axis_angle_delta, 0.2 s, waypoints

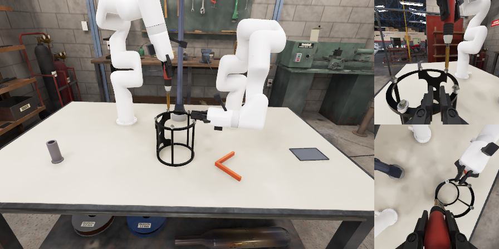R 317 -39 380, -8 24 -97, 92 38 2, 31. L 379 90 204, -18 -98 1, -98 18 -1, 12. Camera 1145 40 559, -89 1 -46, 0 100 3

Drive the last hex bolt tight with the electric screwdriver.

right position: 0.0 -0.3 -0.5; rotation: -0.78 0.51 -0.36 0.2; gripper: 0.0
left position: -0.1 0.0 -0.5; rotation: 0.99 0.01 0.17 0.5
